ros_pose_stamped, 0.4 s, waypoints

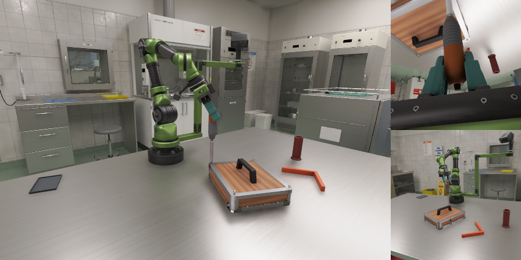R 270 55 244, 31 41 -86, -80 60 0, 30. Camera 826 -476 386, -76 60 -25, 62 79 1
pose: {position: {x: 0.2696, y: 0.0549, z: 0.2444}, orientation: {x: -0.433, y: 0.862, z: 0.117, w: 0.237}}
gripper: {position: 0.0299}

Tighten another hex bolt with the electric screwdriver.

pose: {position: {x: 0.2694, y: 0.0544, z: 0.2375}, orientation: {x: -0.434, y: 0.862, z: 0.115, w: 0.237}}
gripper: {position: 0.0199}
